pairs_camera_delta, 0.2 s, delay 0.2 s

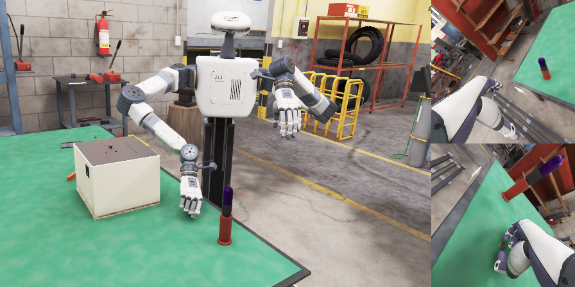R -95 260 1251, -24 95 20, 38 28 -88, 13, tips 17 27 106, 17 66 108, 7 43 74, -10 40 66, -21 39 60. L 219 -47 1172, -5 94 33, -10 -33 94, 96, tips 15 12 123, 21 -106 124, 4 -106 125, -13 -107 122, -28 -104 102. Base. Camera 655, 5 -94 -32

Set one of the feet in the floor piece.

R: position x=-2 y=+4 z=+1 grip=+2 thumb thumb_x=+1 thumb_y=-1 thumb_z=+1 index index_x=+0 index_y=+1 index_z=+0 middle middle_x=+0 middle_y=+0 middle_z=-1 ring ring_x=+0 ring_y=+0 ring_z=+0 little little_x=+0 little_y=+0 little_z=+0 | L: position x=+0 y=+0 z=+0 | base forward=+0 left=+0 turn_left=+0.0
